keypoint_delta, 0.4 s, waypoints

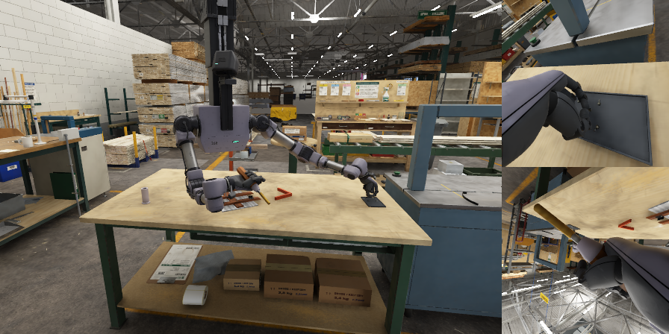R 50 327 1121, 81 -58 14, 37 68 64, 0, tips 35 62 104, 21 37 69, 5 36 69, -11 31 65, -25 29 62. L 716 601 1547, 1 99 -17, -83 -8 -55, 0, tips 16 -41 108, 21 -53 109, 5 -44 64, -12 -42 57, -28 -40 52. Base. Camera 1384, 0 26 97, 100 0 0

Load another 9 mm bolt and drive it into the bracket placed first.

R500499500501501499501500500t499503498i500510488m501510490r500512488l498511483 L497482497t501498500i500504498m500500501r500500500l500500500 B499500500
